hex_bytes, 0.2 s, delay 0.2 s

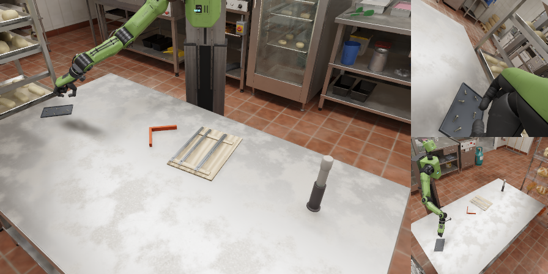R -701 755 1368, -15 98 13, -97 -12 -19, 8, tips 17 30 106, 18 63 108, 6 44 74, -10 40 66. Base. Camera 845, 0 59 81, 100 0 0

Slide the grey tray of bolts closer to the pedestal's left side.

8237E48CF800800800EA0800800800800800800800800800800800800800800800
